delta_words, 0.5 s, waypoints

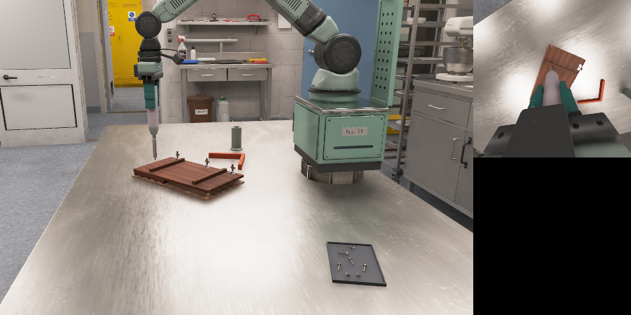R -250 206 1235, -1 100 0, 8 0 100, 32. Camera 443, 0 29 96, 100 0 0

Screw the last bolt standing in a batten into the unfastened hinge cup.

R right 34 away 94 close 32
